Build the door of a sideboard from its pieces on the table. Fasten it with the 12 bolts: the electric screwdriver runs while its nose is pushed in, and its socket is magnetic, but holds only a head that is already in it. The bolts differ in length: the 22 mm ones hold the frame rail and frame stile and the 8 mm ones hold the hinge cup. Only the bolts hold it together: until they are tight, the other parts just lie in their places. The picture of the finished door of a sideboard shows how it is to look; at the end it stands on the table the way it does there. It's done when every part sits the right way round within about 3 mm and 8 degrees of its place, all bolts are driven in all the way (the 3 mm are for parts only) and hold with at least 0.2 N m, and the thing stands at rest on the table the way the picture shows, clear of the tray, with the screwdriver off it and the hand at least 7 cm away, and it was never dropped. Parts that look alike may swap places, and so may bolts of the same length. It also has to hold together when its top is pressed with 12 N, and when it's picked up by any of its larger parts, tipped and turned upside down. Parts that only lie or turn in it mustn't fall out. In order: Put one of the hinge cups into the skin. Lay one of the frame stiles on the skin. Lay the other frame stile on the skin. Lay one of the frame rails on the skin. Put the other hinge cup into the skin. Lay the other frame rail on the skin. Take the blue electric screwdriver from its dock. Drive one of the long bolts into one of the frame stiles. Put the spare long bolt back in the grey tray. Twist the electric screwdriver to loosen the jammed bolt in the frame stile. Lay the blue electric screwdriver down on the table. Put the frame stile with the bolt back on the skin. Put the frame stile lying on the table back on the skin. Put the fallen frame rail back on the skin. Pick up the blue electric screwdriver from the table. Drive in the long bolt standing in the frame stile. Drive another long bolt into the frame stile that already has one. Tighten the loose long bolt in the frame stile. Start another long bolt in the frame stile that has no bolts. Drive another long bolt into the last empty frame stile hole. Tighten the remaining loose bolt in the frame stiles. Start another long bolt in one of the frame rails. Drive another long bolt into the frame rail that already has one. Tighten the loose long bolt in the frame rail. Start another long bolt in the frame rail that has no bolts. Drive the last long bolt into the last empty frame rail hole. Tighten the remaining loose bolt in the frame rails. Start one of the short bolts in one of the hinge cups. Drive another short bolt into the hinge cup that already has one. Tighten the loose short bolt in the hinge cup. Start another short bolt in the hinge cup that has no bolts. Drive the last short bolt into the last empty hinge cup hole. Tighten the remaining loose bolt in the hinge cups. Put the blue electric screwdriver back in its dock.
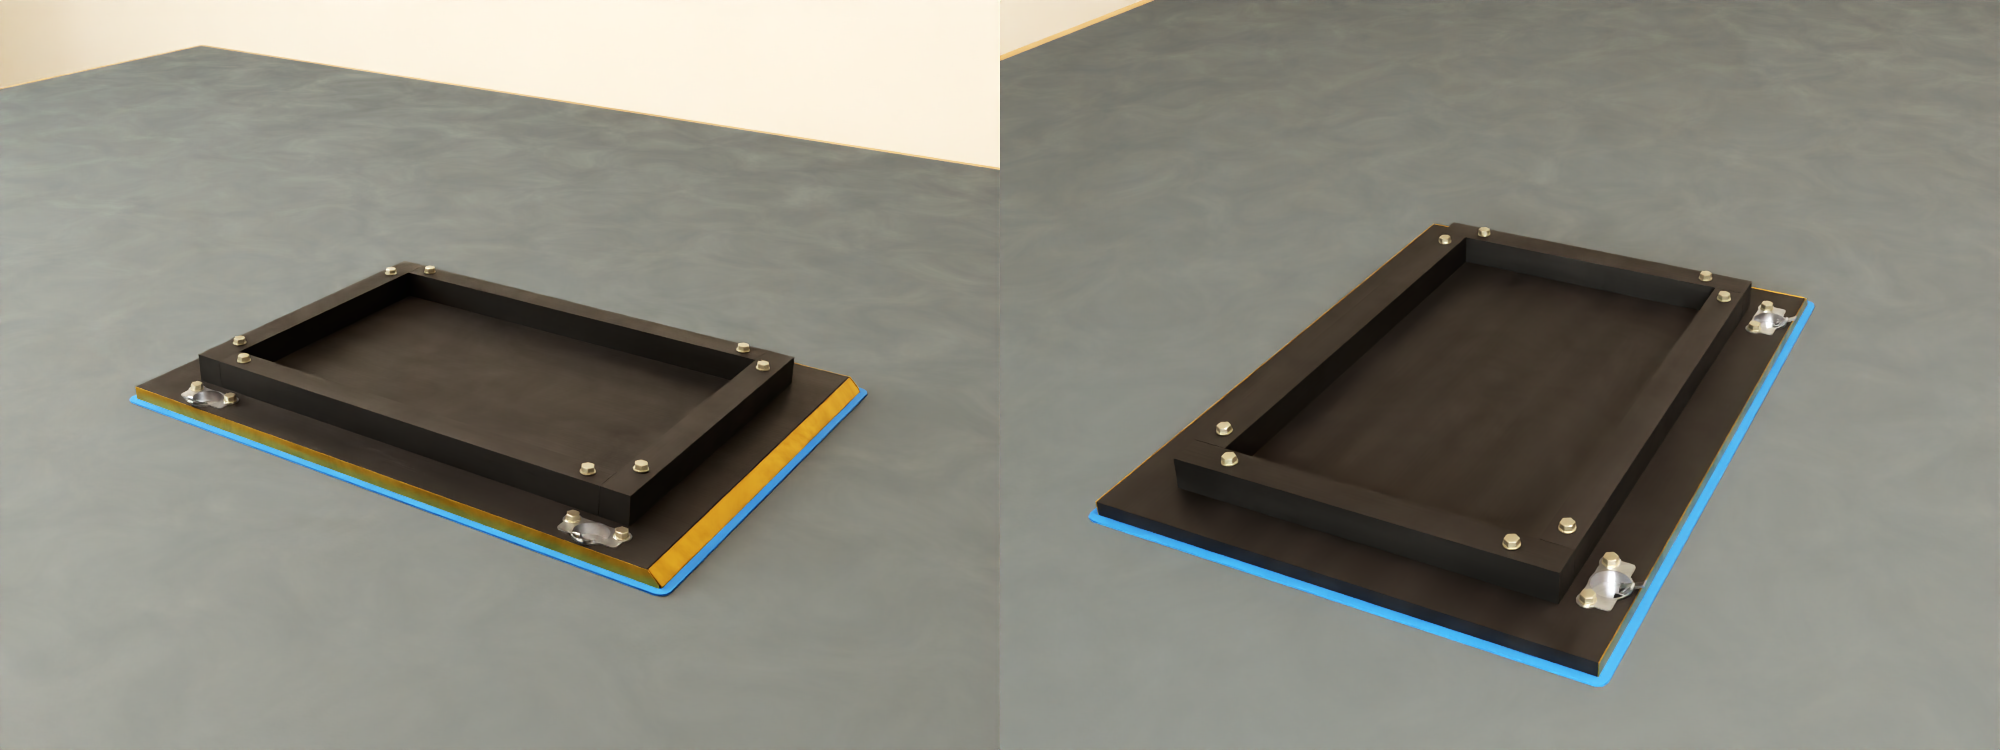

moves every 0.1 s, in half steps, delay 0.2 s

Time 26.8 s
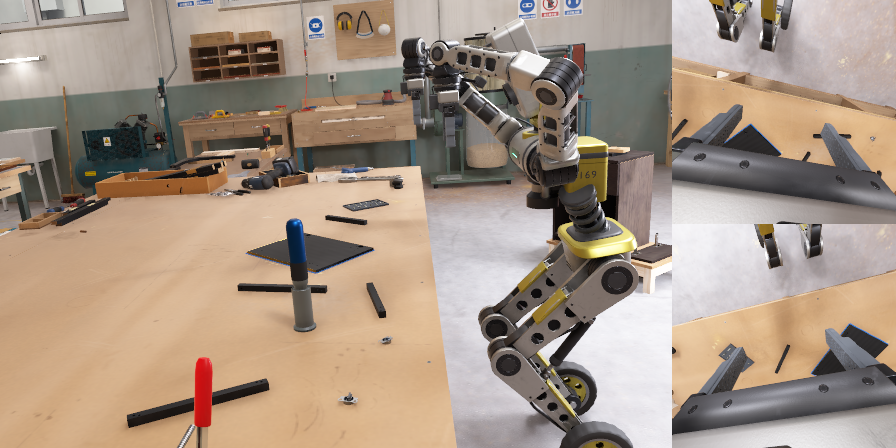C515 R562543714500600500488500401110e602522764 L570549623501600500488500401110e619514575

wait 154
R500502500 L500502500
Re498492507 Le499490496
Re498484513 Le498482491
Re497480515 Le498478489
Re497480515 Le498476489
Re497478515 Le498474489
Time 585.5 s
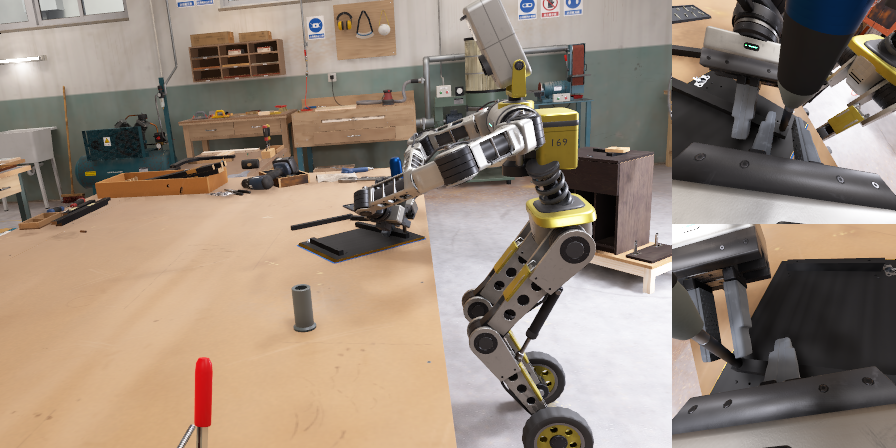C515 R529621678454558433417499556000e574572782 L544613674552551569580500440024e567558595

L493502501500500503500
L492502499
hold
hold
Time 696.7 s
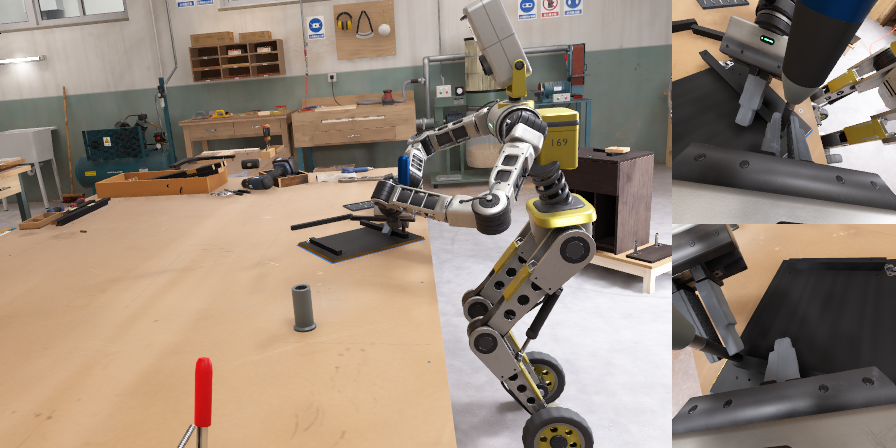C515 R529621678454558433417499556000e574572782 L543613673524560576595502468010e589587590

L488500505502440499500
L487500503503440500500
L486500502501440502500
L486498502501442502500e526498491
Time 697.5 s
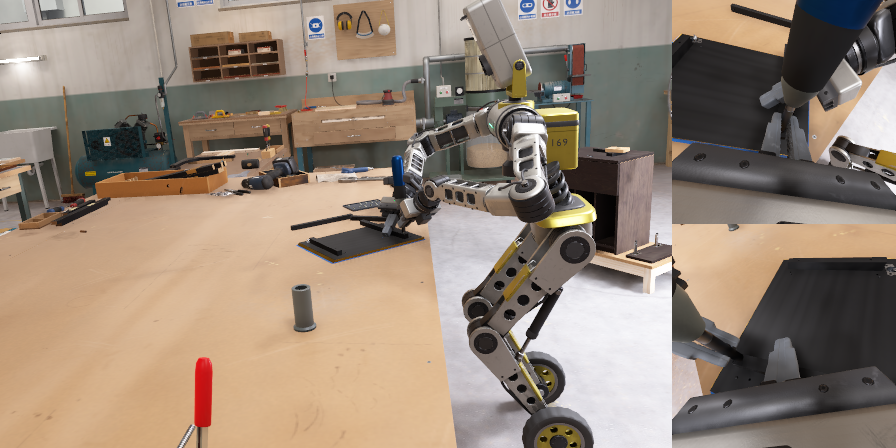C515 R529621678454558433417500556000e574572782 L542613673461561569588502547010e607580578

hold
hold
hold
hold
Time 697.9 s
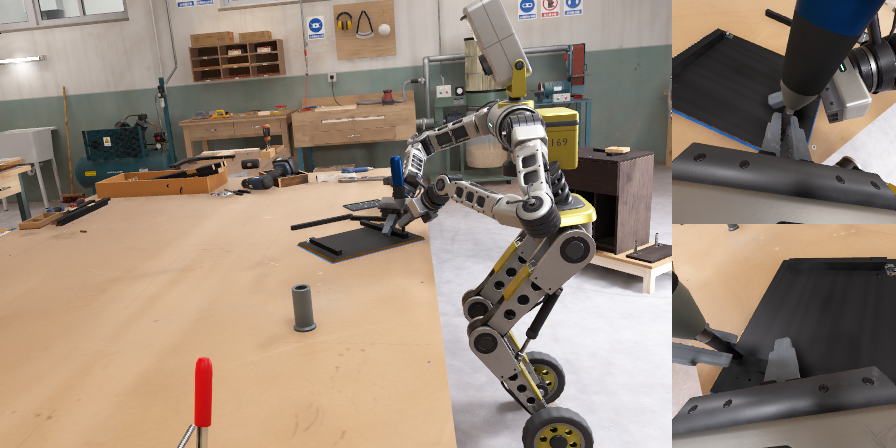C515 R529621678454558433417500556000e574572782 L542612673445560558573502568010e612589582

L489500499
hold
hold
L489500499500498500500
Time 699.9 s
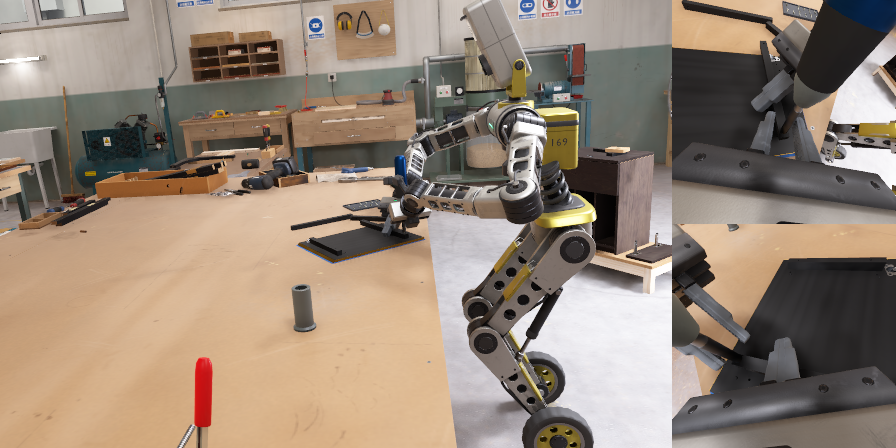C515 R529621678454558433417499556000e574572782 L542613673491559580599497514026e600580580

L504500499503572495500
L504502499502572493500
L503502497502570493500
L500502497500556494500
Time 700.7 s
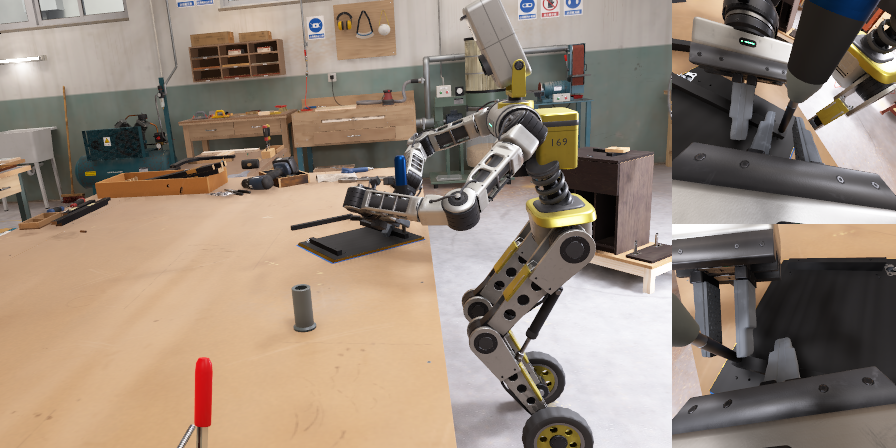C515 R529621678454557432417500556000e574572782 L543613673562553558572491431026e572588607

hold
hold
hold
hold
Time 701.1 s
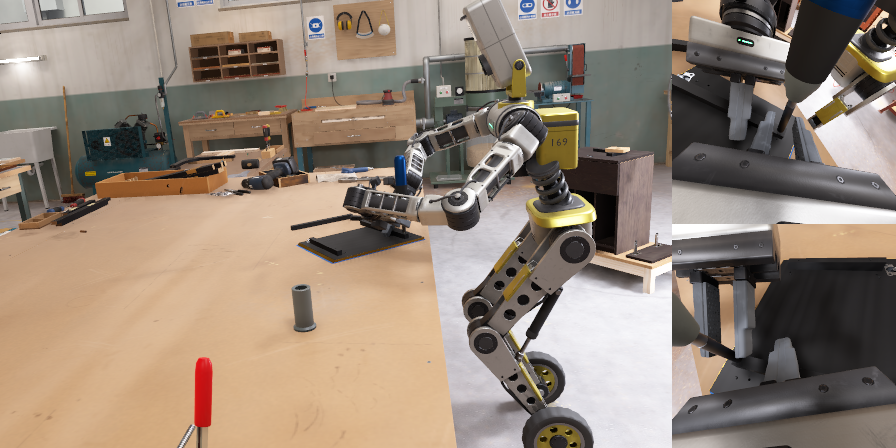C515 R529621678454558433417499556000e574572782 L544613673563553557571491430026e572588606

hold
hold
hold
L497502500500500500492
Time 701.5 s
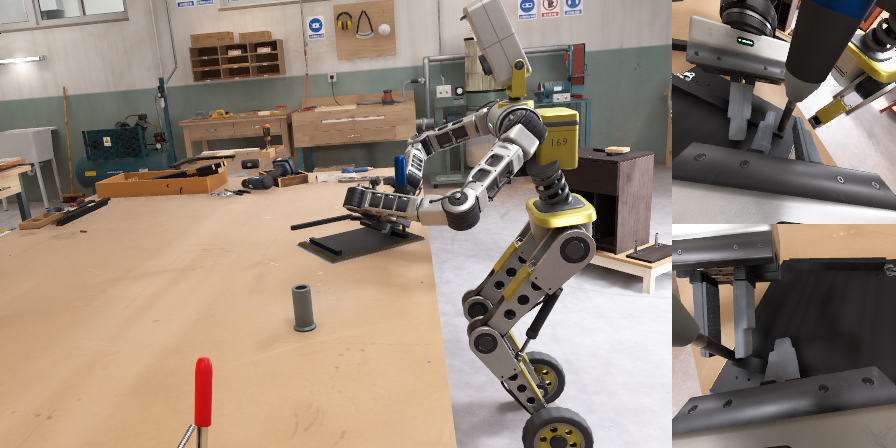C515 R529621678454558433417499556000e574572782 L544613673563553557571491430026e572588606

L497502500498500504500
L498504501498500507500
L500504500498500507500
L500502500498502504482
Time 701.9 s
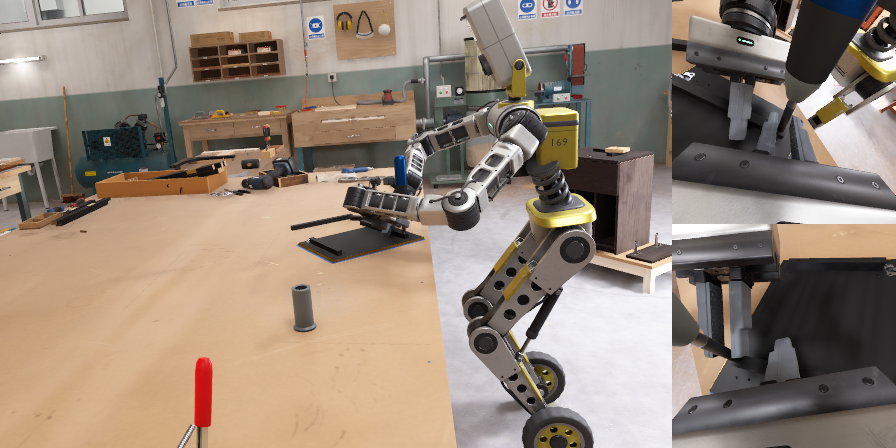C515 R529621678454558433417499556000e574572782 L544613673563553557571491430018e572588606

hold
hold
L500502500
L498502501502490499500e510496484
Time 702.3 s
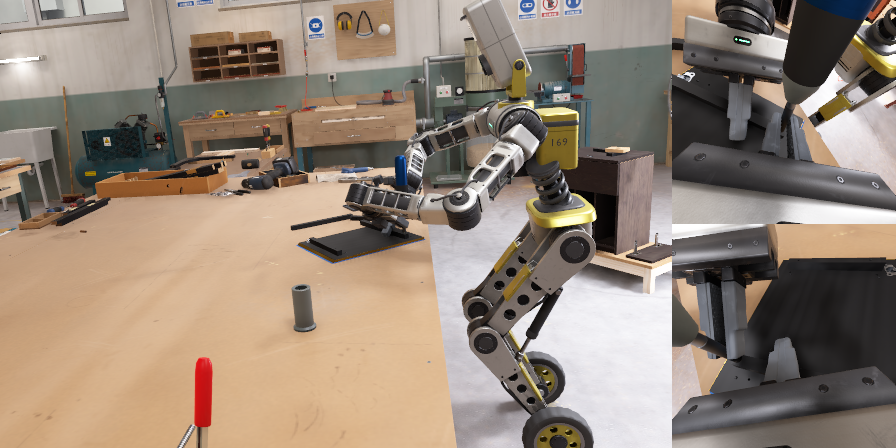C515 R529621678454557433417499556000e574572782 L544613673560557556571493430010e572587605

L498502504502468499500
L498502504502448499500
L495502504502442499500
L494500505502442499500
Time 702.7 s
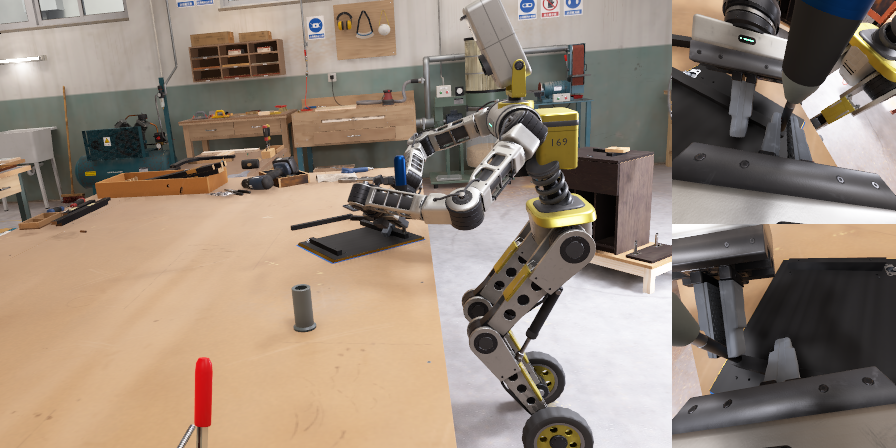C515 R529621678454558433417499556000e574572782 L544613673554557562578494438011e575587601

L492500507502442499500
L491500505503440500500
L491500505503440500500
L489500502502438499500
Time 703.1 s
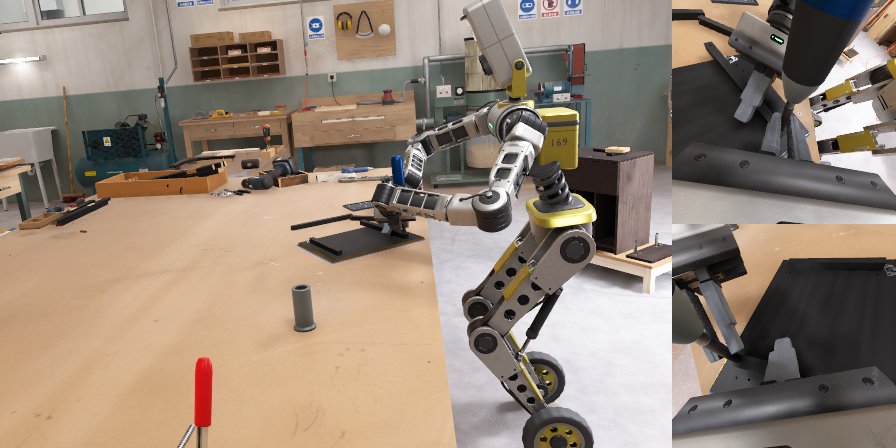C515 R529621678454558433417499556000e574572782 L543613673524557578597493476011e589585588

L487500501500440500500
L487500501500442500500
L486500499501448502500
L486500499501452502500
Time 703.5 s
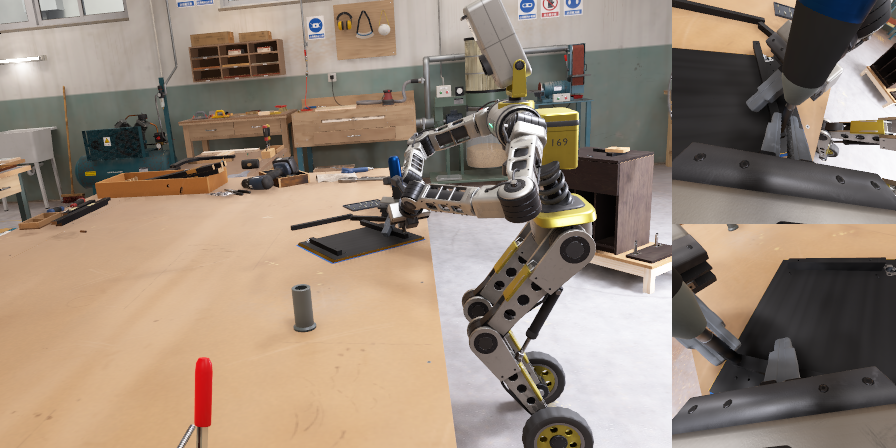C515 R529621678454558433417499556000e574572782 L543613673488557581598493520010e601577579

L486500499501452502500e523516499
L487500501501452502500e536560514
L486498496501460502500e542582527
L486498496501474502500
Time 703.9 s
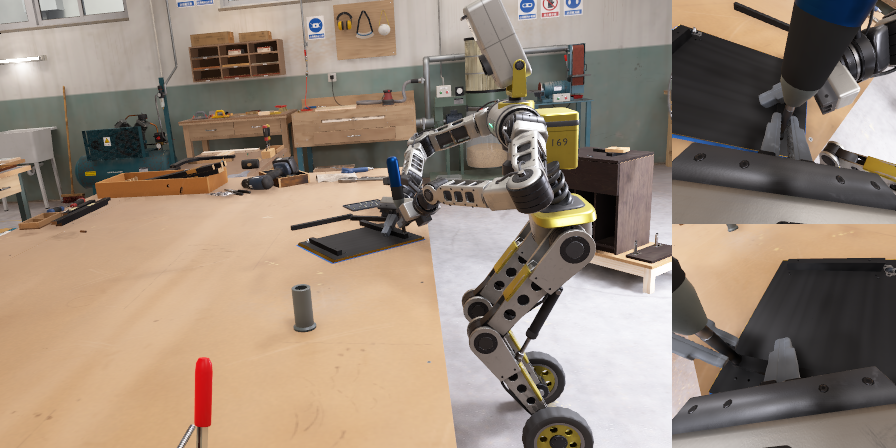C515 R529621678453558433418499557000e574572782 L542613673463558573586493550011e605573576

hold
L487500498
R504542507
hold
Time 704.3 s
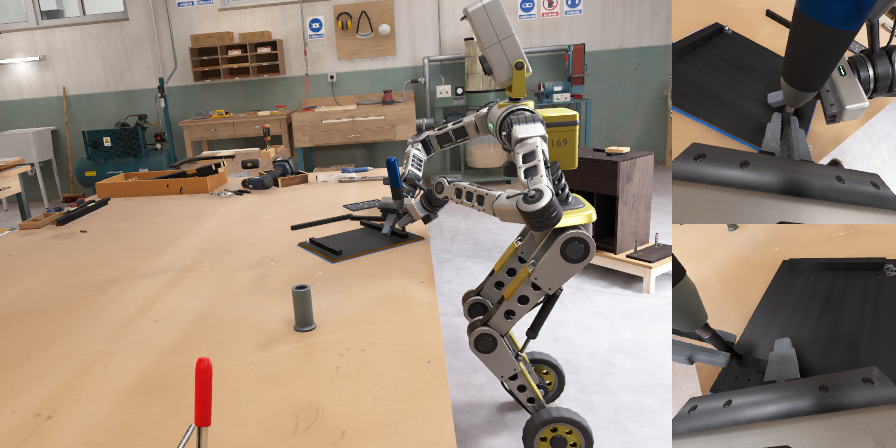C515 R529621678454558433417499556000e574572782 L542612673447557562572492569011e611584579

hold
hold
hold
hold
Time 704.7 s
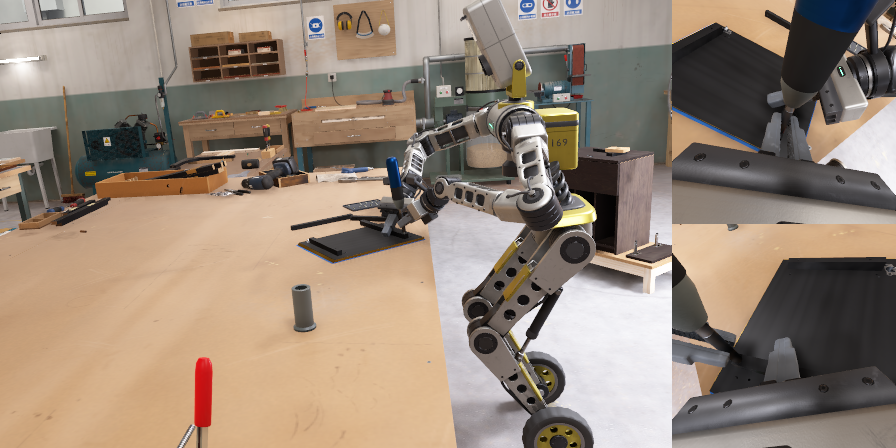C515 R529621678454558433417499556000e573572782 L542612673447557563572492568010e611583579

hold
hold
L487504498497498503516
hold
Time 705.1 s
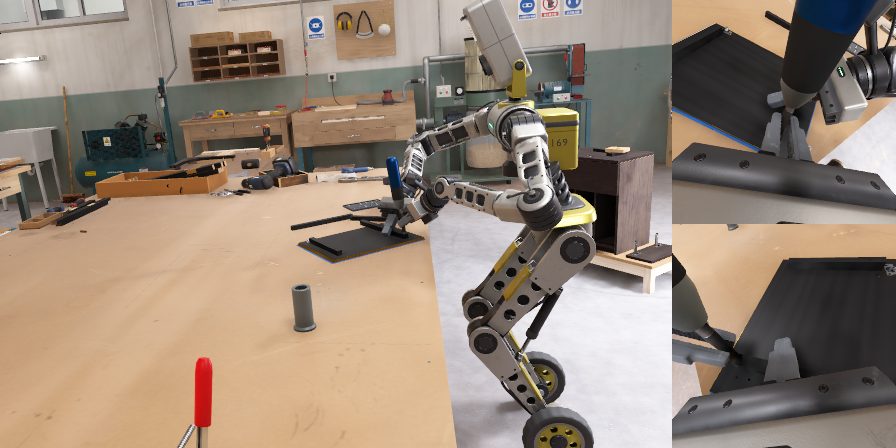C515 R529621678454558433417499556000e573572782 L542612673447557563573491568011e611583579

hold
hold
L497502500500502500500
L500504503502518499500e481460484
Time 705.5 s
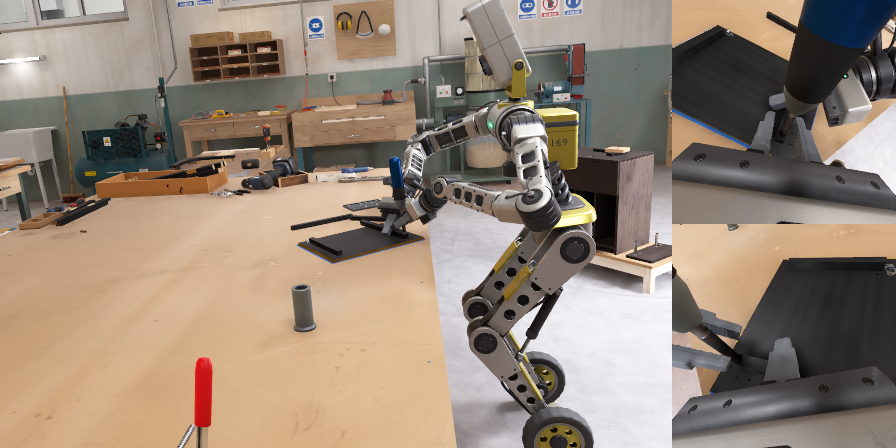C515 R529621678454558433417500556000e573572782 L541612673447557562572493569027e611584579

L500506503504534499500
L497506497504540499500
L497504497504540499500
L497502500503544497500e480504507
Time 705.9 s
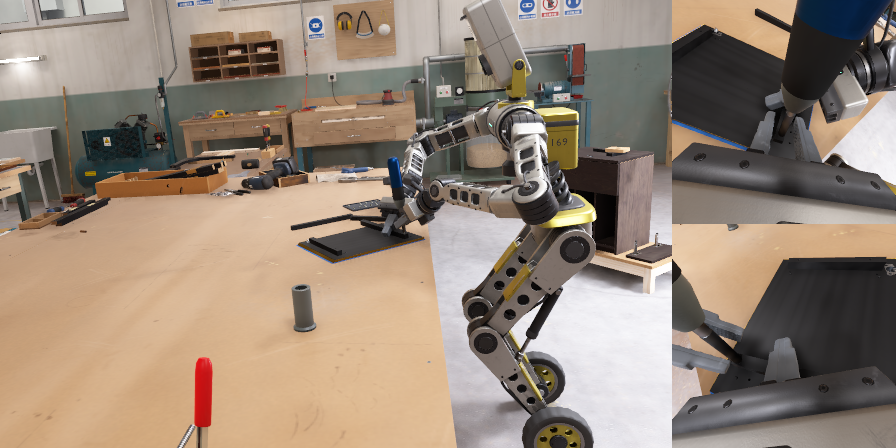C515 R529621678454558433417499556000e574572782 L541612674455556569580492559027e607577577

L498502501504548499500
L503502503506554498500
L505504503506564498500
L505502503509570498500
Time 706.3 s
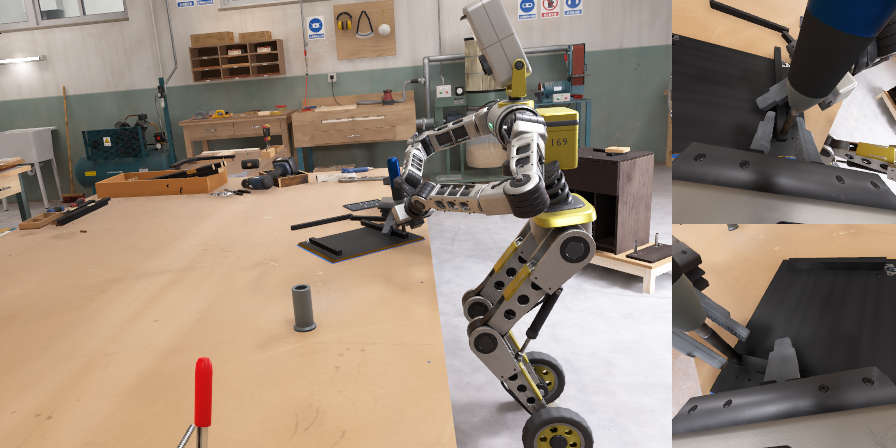C515 R529621678454558433417499556000e574572782 L541613673480555581595490531027e603576578

L504500502510570499500
L503500500507568499500
L504502499506568498500
L503504497506568498500
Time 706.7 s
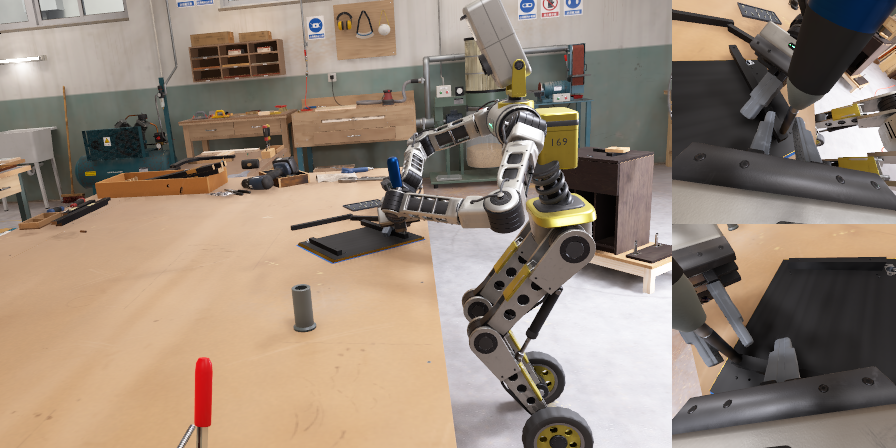C515 R529621678454558433417500556000e574572782 L542613674521549584598489483027e591586588

L503504497507566499500
L502502496504550499500e445490556
L500502497502524499500
hold
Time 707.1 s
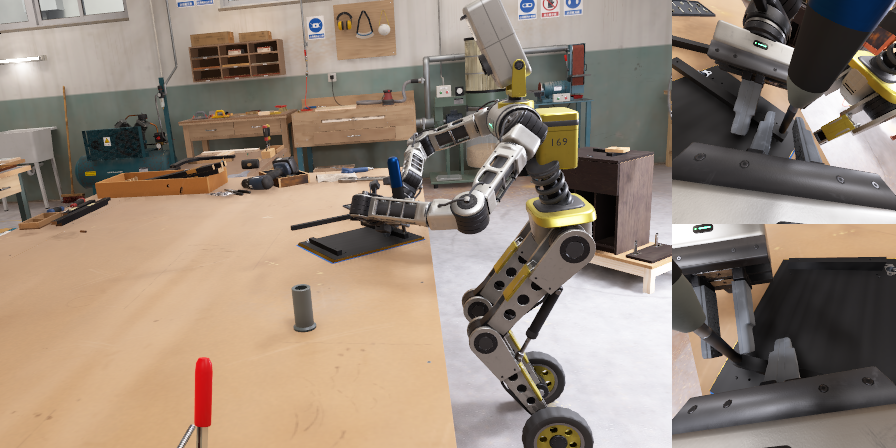C515 R529621678454558433417500556000e574572782 L543612673555545570581490442027e575589604

hold
hold
hold
hold
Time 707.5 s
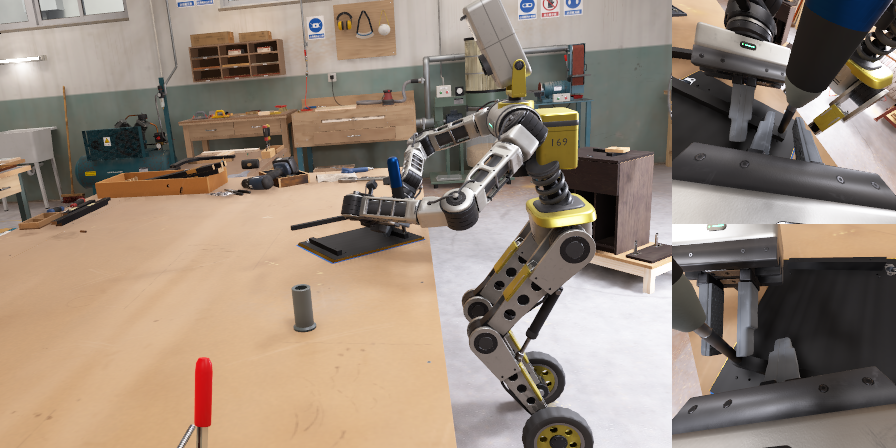C515 R529621678454558433417500556000e574572782 L543612673566544561570491430027e571588607

hold
hold
hold
hold
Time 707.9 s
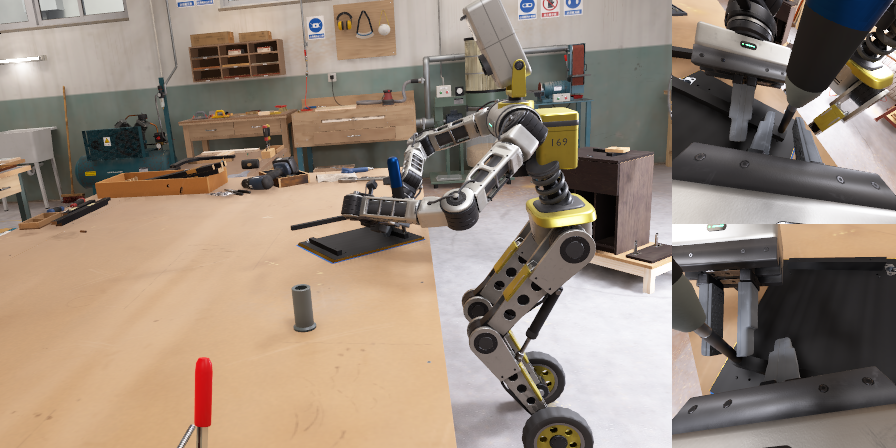C515 R529621678454558433417500556000e573572782 L543612673566544561571491430027e571588607

L499502498500500500492
hold
L499504498
L499504498503500500500
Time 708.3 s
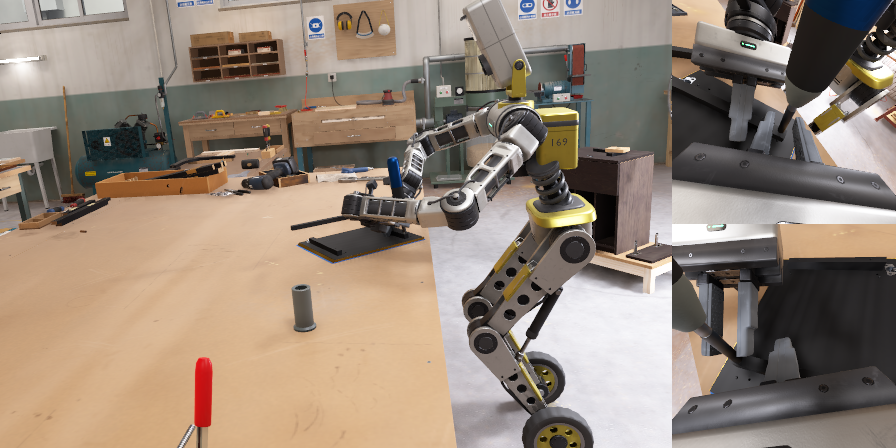C515 R529621678454558433417500556000e573572782 L543612673566544561571491430027e571588607

L500502500503500500482
hold
hold
hold
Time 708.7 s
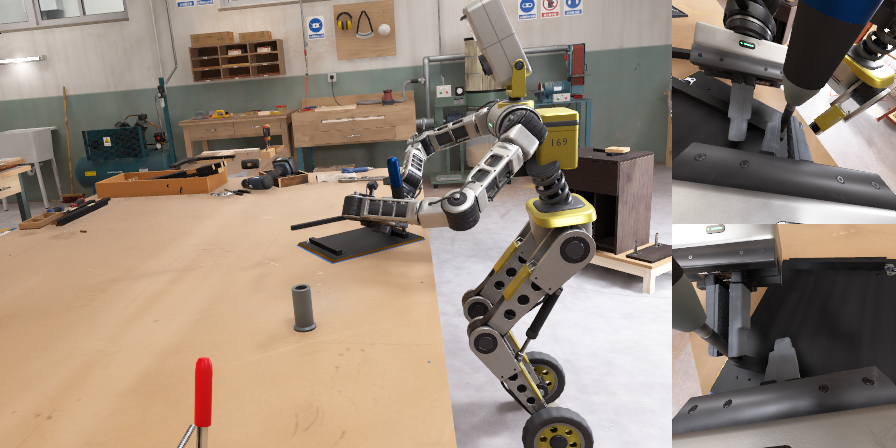C515 R529621678454558433417500556000e574572782 L544613673566544561571492430011e572588607

L496502498500494500500
L496502498500472500500
L493502498500452500500
L493502498500442500500
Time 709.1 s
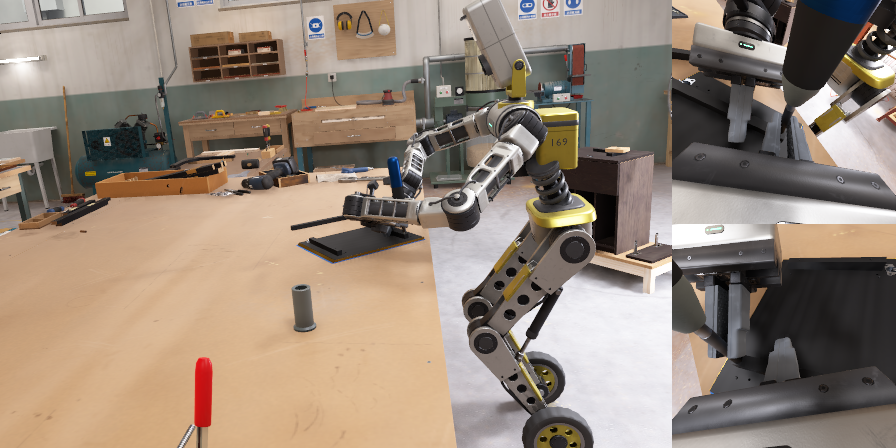C515 R529621678454558433417500556000e574572782 L544613673565544562572492431011e572588606

L493502498499440498500
L493500498499440498500
L492498497498440501500
L492498497500440500500
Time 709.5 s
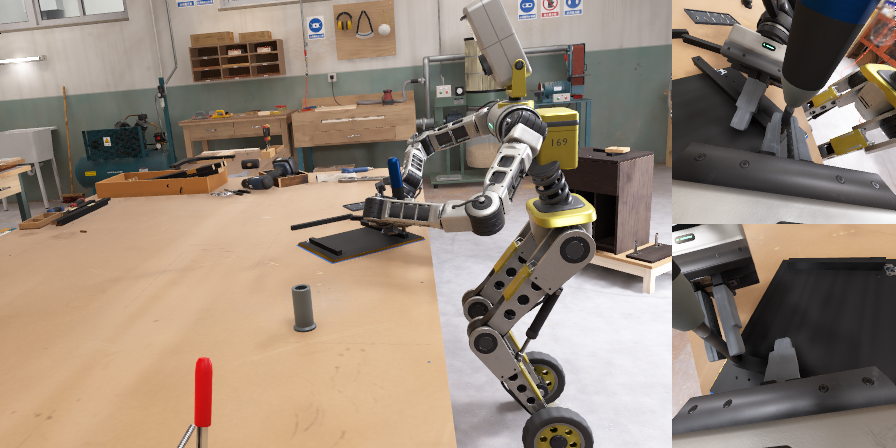C515 R529621678454558433417499556000e574572782 L543613674537543582593492463010e586589593

L492498494500440500500
L490498495499440498500
L492498494497444500500
L492496494500458500500
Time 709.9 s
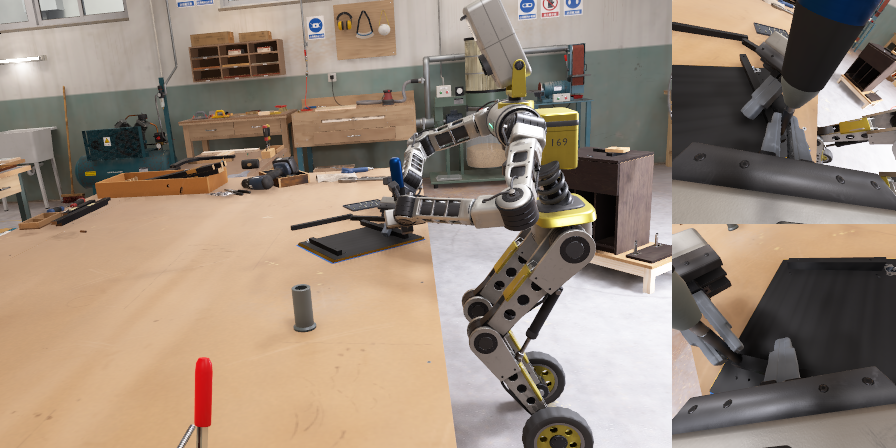C515 R529621678454558433417499556000e574572782 L543612674498543590600492506010e601582581

L492498494500470500500
L492498494500478500500
L493498492498478501500e495460488
L493498492498478501500
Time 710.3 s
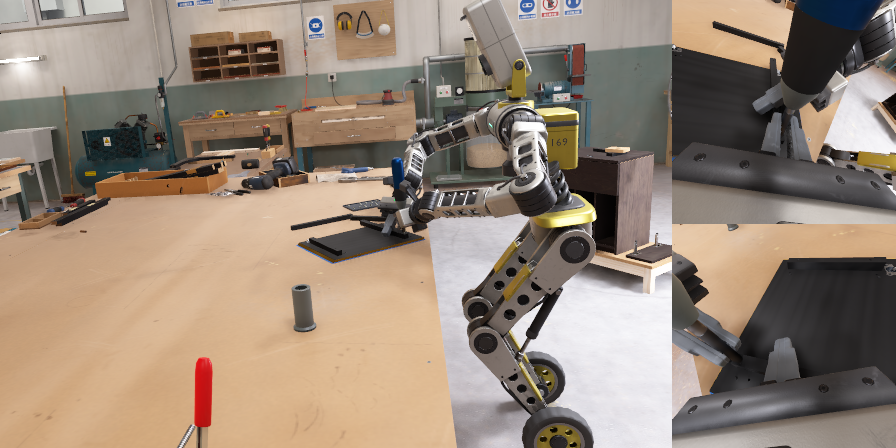C515 R529621678454558433417499556000e573572782 L542612674470544585593491537010e606573575

L495498494500480500500
L495498494500480500500
L496498495500480500500
L496498495498480501500
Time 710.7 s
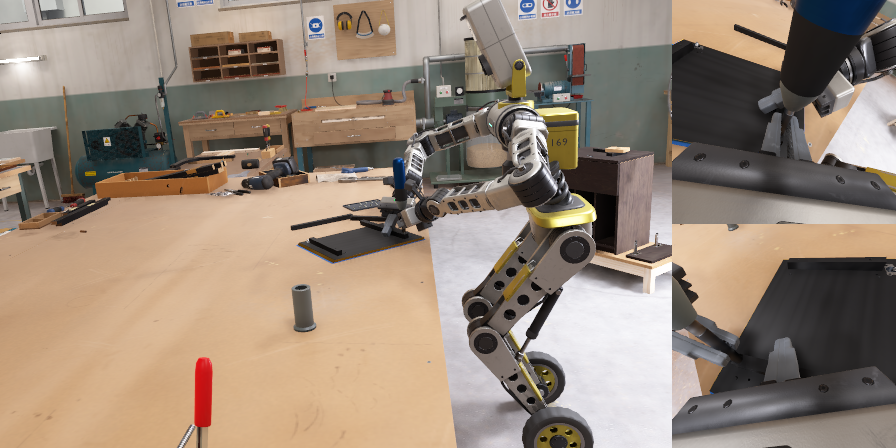C515 R529621678454558433417500556000e573572782 L542612673458544579586491550010e606568574

L493498492500476500500
L495498494500478500500
L493498492498480501500
hold
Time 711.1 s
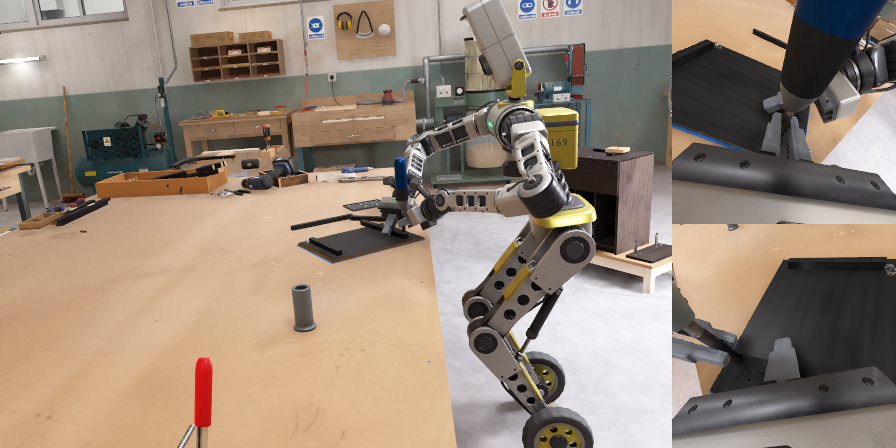C515 R529621678454558433417500556000e573572782 L542612673447544573578491562010e612576575

hold
hold
R502544509
hold
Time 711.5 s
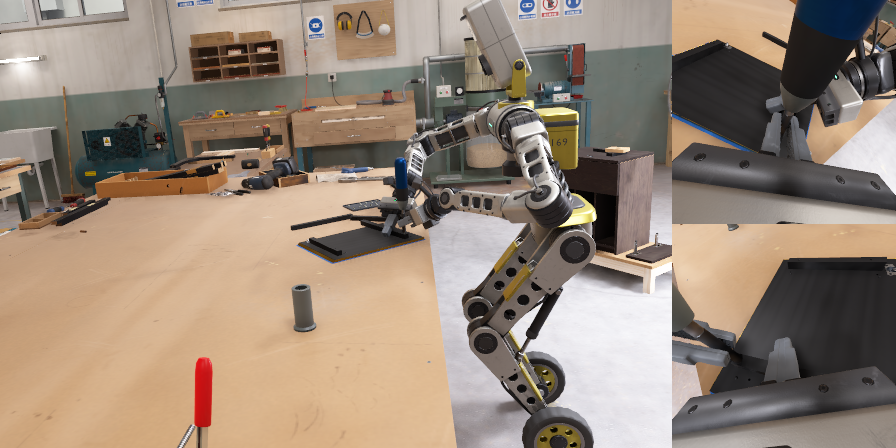C515 R529621678454558433417500556000e573572782 L542612673442544569573491567010e616582577

hold
hold
hold
hold
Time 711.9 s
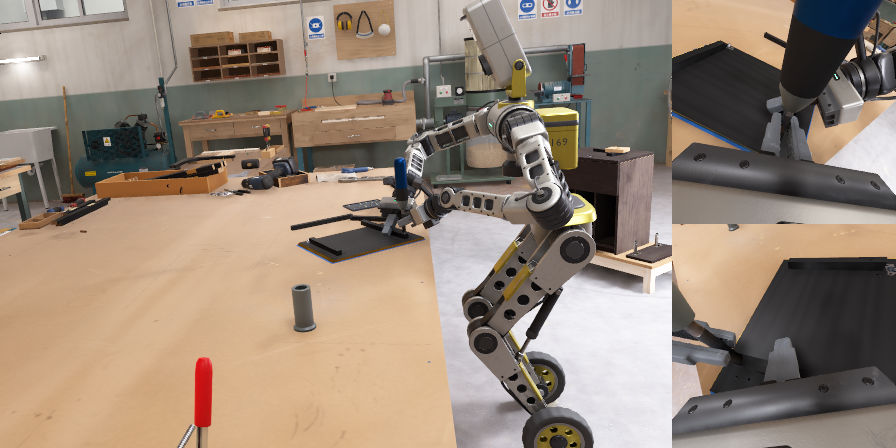C515 R529621678454558432417500556000e574572782 L542611673441544567572492569011e617584578

L495502494498496501500
hold
L493502495
hold
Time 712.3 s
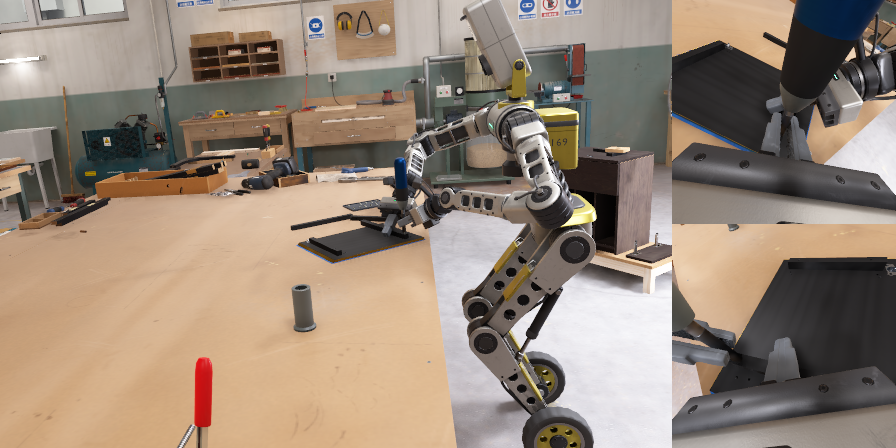C515 R529621678454558433417500556000e573572782 L542611673442544569573491568011e616582577

hold
hold
hold
hold
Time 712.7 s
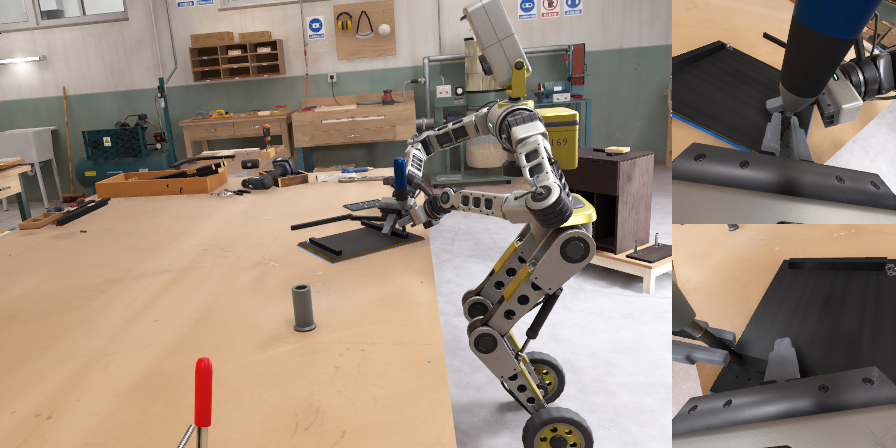C515 R529621678454558432417500556000e573572782 L542611673441544567572492569011e617583578

hold
hold
hold
hold
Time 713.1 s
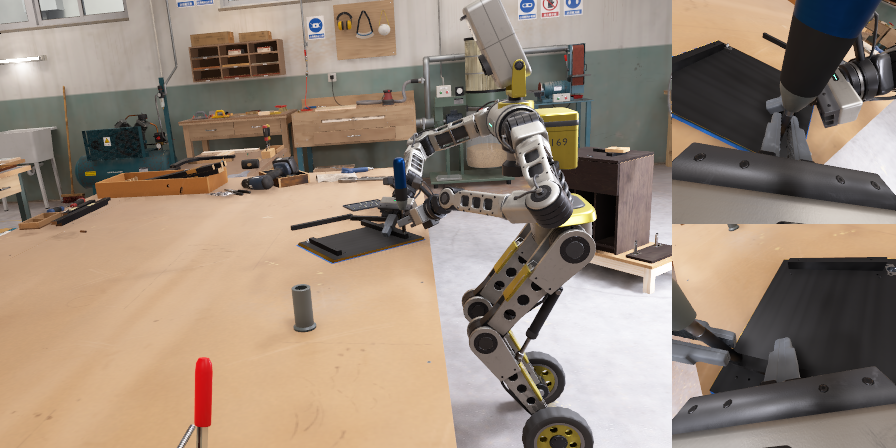C515 R529621678454558433417500556000e573572782 L542611673442544569573491568010e616582578

hold
hold
hold
hold
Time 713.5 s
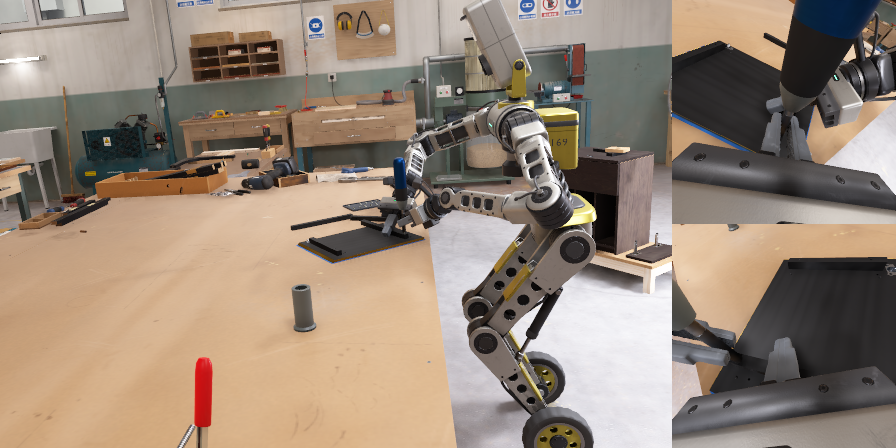C515 R529621678454558432417500556000e573572782 L542611673441544568572491569010e617583578

hold
hold
hold
hold
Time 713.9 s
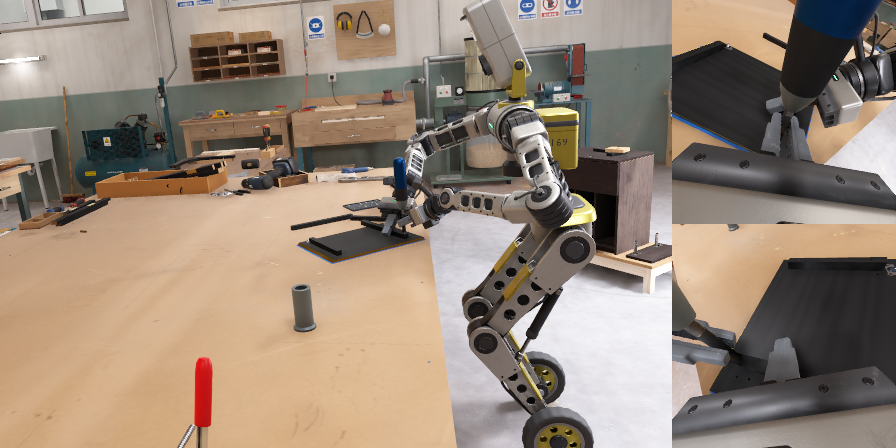C515 R529621678454558433417500556000e573572782 L542611673442544569573491568010e616582577

hold
hold
hold
hold
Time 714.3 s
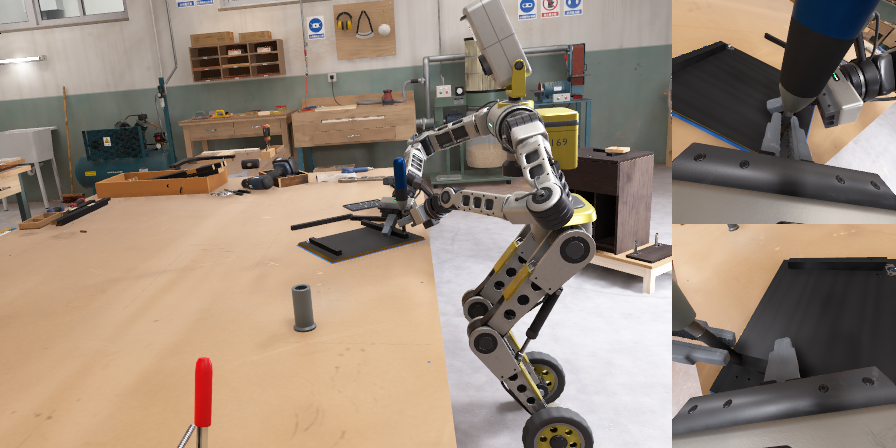C515 R529621678454558432417500556000e573572782 L542611673441544568572491569011e617584578

hold
hold
hold
hold
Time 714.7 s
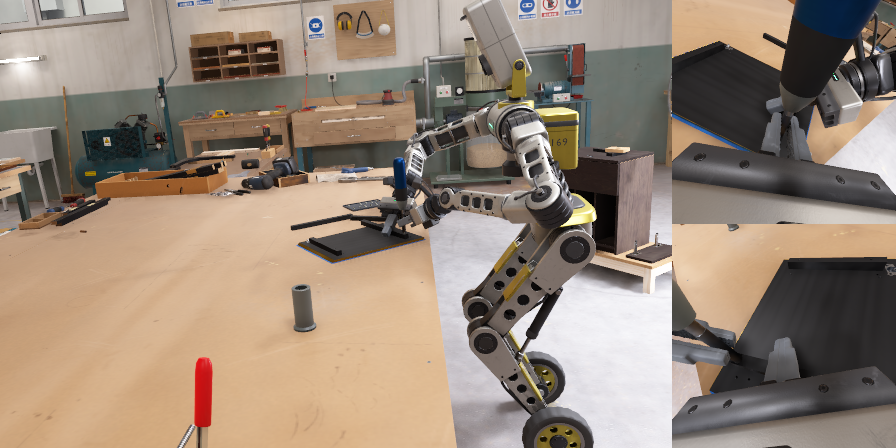C515 R529621678454558433417500556000e573572782 L542611673442544569573491568010e617583578

hold
hold
hold
hold
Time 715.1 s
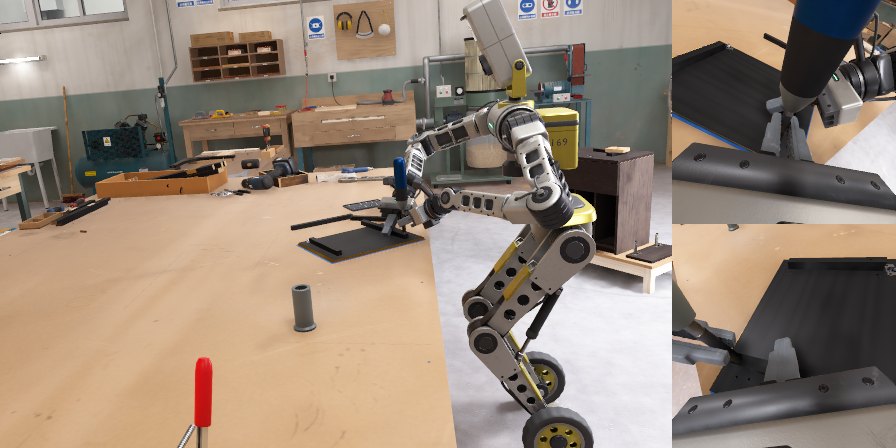C515 R529621678454558433417500556000e573572782 L542611673441544568573491568010e616582578

hold
hold
L495502494497498500516
hold
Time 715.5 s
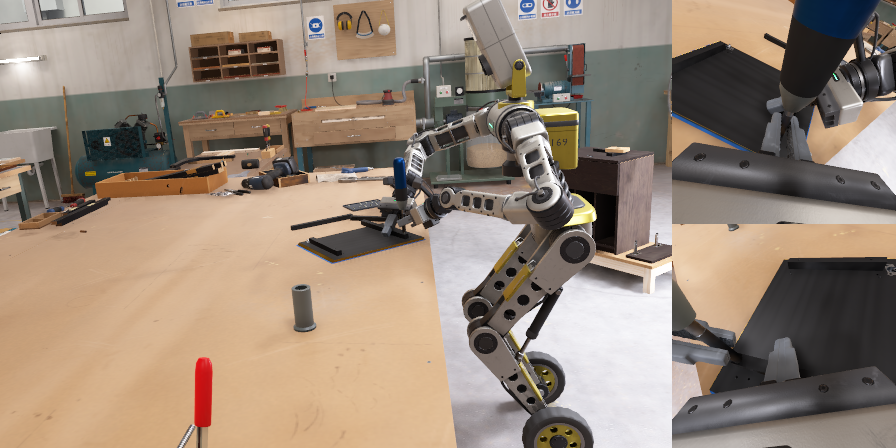C515 R529621678454558433417500556000e573572782 L542611673442543569573491568010e616582578

L497502497498498501500
hold
L498504501500504500500
L497504503500510500500
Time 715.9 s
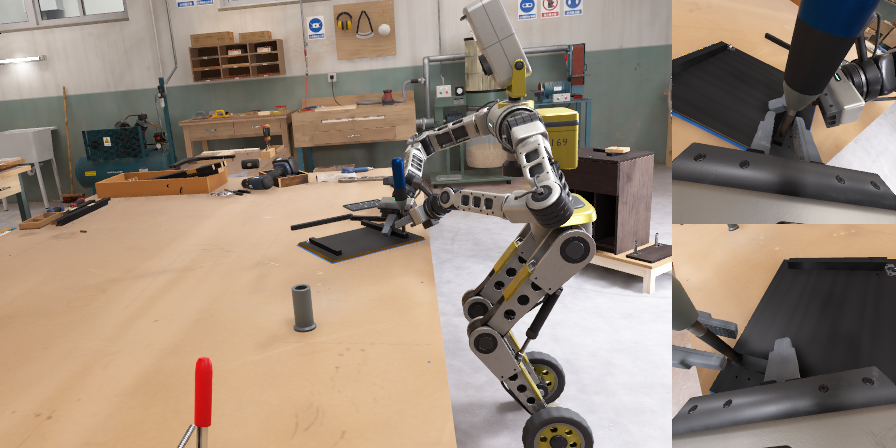C515 R529621678454558433417500556000e573572782 L541611672441544568572492568026e617582577

L498504501498514501500
L498502501498516501500
L498502501500518500500
L498504501500518500500e470458489
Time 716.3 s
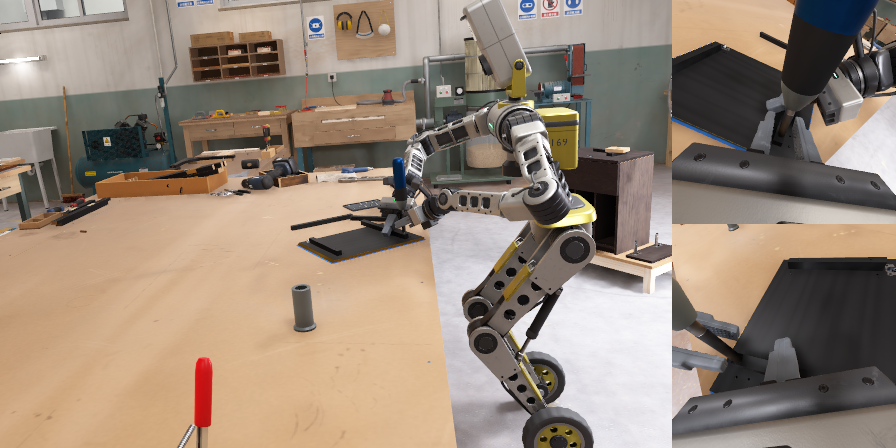C515 R529621678454558433417500556000e573572782 L541612673444544570575492565026e614578576

L499504498501516502500
L500504500500518500500
L497502497498516501500
L496504495498518501500e484480500
